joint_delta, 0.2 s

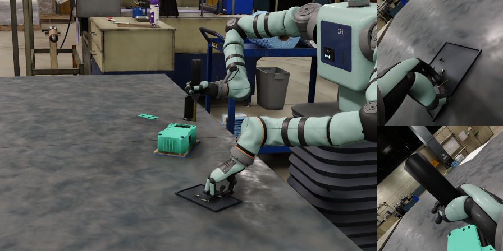R joints 64 69 -101 123 -20 -90 -116, 498 -198 196, 70 72 2, 72 -70 -2, 0, tips 13 50 97, 19 38 102, 3 26 98. L joints 40 53 -54 98 50 -70 92, 515 236 0, -7 -14 -99, -97 -21 10, 3, tips 15 -28 90, 15 -51 90, 5 -37 62. Torso joints 247. Base. Camera 919 1482 566, -24 -93 -27, -97 24 3

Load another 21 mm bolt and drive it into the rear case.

R502502500503502501497500t500512493i495486492m500499499 L499499499499499501500497t501494497i501506498m500500497 B500500500
